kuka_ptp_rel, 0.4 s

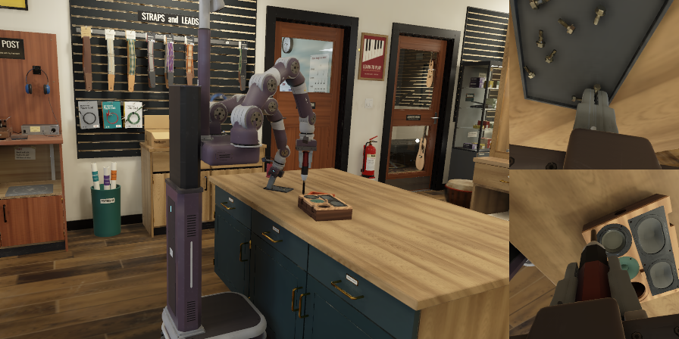R joints -18 32 17 103 0 28 -47, 430 -67 208, 0 0 -100, 91 -41 0, 31. L joints 8 73 8 79 -31 34 -30, 443 306 19, -22 26 -94, -77 -64 0, 2. Torso joints 778. Base. Camera -626 -1690 554, 43 88 -19, 90 -43 3

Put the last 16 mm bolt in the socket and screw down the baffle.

R: PTP_REL {A1 0.00, A2 0.10, A3 0.06, A4 -0.03, A5 0.00, A6 -0.15, A7 0.01}
R: GRIP(0.0)
L: PTP_REL {A1 0.04, A2 -1.42, A3 0.16, A4 1.19, A5 0.02, A6 0.03, A7 -0.06}
L: GRIP(4.8)
